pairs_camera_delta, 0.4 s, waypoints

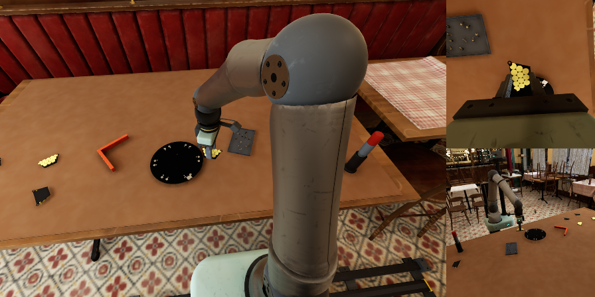R -43 8 714, 0 64 77, -24 75 -62, 37. Base. Camera 652, 0 -64 -77

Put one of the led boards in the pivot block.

position x=-109 y=-26 z=+64 rotation rx=+0.0 ry=-9.8 rz=-11.0 grip=-3
